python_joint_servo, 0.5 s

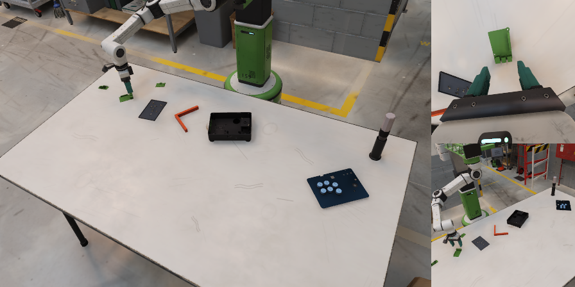R joints 97 74 -101 81 -104 77 28, 638 -400 826, 0 0 -100, -66 -75 0, 60. Torso joints 446. Base. Camera 1633 825 1897, -56 -40 -73, -49 86 -9
arm.servo_j([1.694, 1.288, -1.771, 1.406, -1.822, 1.340, 0.495])
arm.gripper.move(0.060)
torso.move(0.446)
base.move(0.000, 0.000, 0.000)

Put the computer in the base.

arm.servo_j([1.691, 1.278, -1.776, 1.387, -1.833, 1.321, 0.489])
